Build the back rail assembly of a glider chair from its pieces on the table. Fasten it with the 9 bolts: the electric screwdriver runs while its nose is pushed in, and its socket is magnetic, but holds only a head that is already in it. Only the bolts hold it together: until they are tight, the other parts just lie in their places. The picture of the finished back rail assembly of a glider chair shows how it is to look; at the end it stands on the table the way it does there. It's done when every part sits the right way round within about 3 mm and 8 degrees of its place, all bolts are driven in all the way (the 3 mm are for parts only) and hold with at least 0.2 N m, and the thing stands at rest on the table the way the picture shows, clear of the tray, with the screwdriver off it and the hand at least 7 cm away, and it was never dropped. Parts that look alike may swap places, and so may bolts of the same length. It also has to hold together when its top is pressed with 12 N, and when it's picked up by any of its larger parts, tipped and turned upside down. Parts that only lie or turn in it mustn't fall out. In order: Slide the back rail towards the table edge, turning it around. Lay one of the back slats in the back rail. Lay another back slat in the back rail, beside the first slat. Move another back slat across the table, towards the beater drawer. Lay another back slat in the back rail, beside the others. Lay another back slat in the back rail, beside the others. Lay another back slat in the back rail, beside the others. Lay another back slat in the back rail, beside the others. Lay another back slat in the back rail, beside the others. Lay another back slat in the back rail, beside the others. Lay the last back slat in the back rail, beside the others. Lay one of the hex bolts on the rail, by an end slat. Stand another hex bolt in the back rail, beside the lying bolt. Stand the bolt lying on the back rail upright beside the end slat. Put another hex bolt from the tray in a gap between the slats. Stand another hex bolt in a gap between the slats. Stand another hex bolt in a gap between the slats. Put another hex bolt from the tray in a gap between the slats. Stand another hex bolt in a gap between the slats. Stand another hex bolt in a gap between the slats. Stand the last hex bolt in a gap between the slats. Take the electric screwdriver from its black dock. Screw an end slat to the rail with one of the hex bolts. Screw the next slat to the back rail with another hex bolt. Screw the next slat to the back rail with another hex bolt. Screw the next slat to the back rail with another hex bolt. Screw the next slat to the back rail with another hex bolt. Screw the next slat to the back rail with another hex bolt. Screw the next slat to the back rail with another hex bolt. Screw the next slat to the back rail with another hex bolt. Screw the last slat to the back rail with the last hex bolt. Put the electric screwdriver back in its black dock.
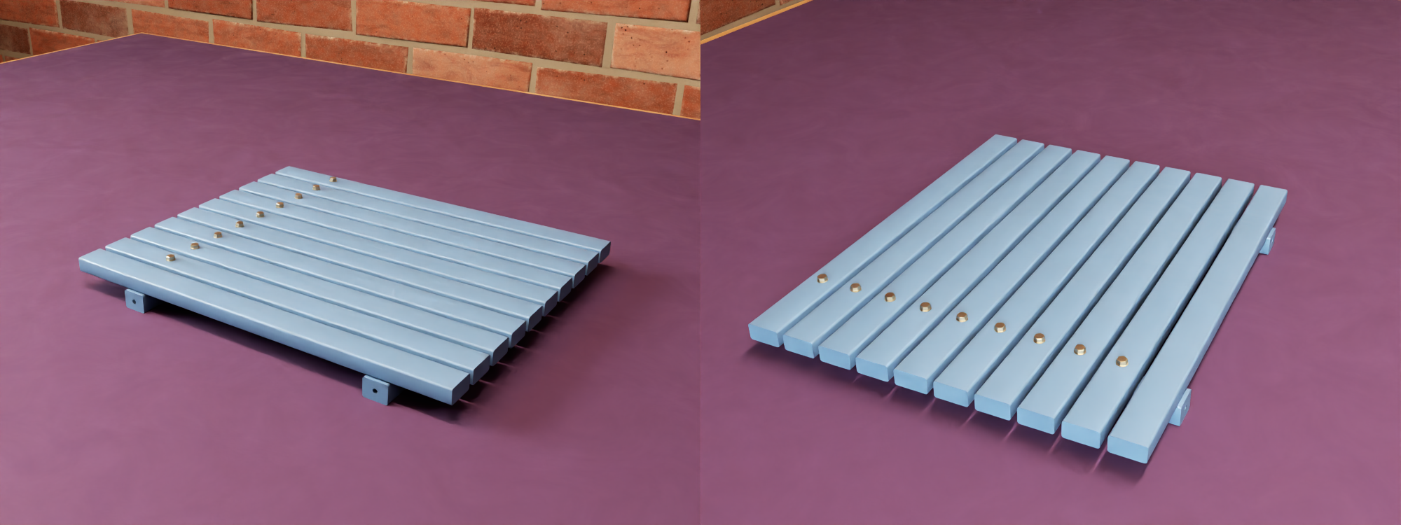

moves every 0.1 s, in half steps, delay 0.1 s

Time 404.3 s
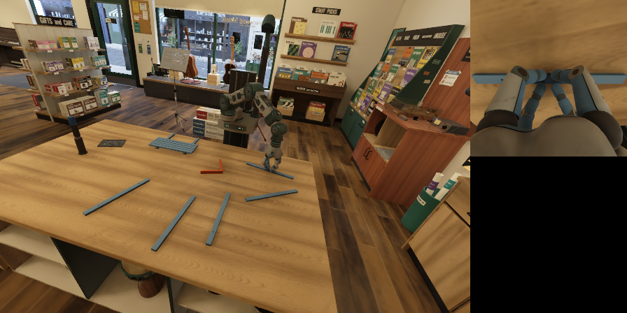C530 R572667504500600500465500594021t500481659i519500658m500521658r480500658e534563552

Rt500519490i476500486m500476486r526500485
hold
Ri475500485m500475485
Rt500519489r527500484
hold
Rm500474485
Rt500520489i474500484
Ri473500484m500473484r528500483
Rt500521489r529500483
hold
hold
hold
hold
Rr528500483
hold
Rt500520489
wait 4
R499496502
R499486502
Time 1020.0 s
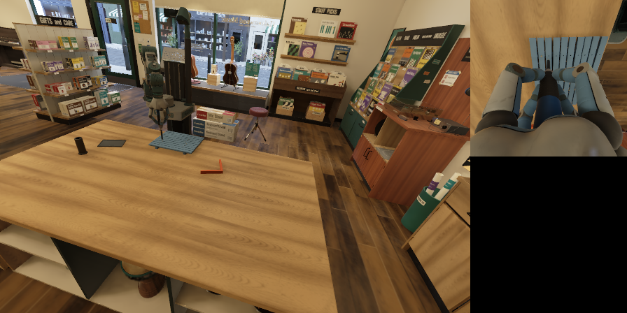C530 R389628557499600502585500552025t500477656i523500655m500522656r479500656e360535616

R499498502i470496481m501477487r525496486
R491498504i470496481m501477487r524496486
R485498506i470496481m501477487r525496486
R487500505i470496481m501477487r525496486
R490502502i470496481m501477487r525496486
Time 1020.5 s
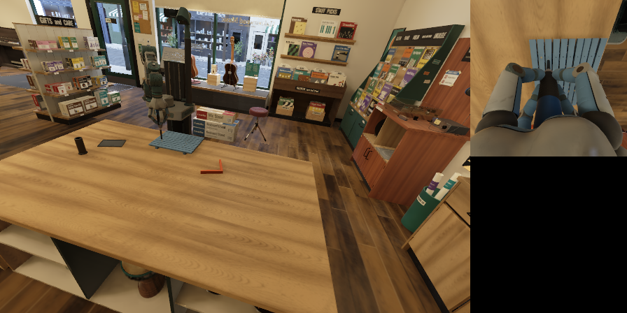C530 R387628558499600502585500552025t500477656i523500655m500522656r479500656e359535617

R496502501i470496481m501477487r525496486
Ri470496481m501477487r525496486
R500500502i470496481m501477486r525496485
R500502502i470496481m501477486r525496485
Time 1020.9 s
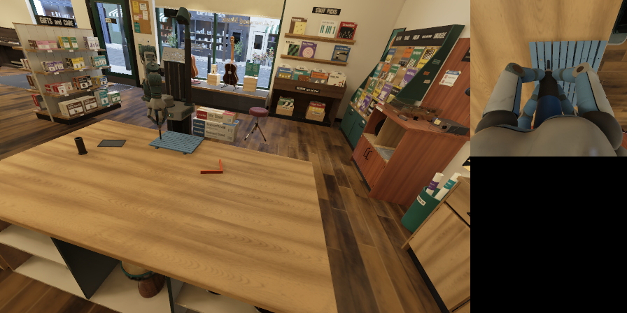C530 R386629558499600502585500552025t500477656i523500655m500522656r479500656e358534617

R498502500i470496482m501477487r525496486
Ri470496481m501477487r525496486
R500502500t500516492i470496481m501477487r525496486
R500504500i470496482m501477487r525496486
